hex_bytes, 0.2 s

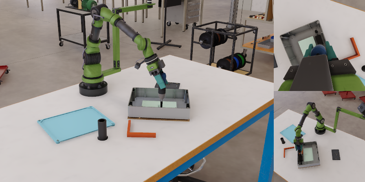R 132 621 1559, 45 88 -13, -27 -1 -96, 42. Camera 803, 0 39 92, 100 0 0

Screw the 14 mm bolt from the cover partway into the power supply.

7EC80081F800800800FBF
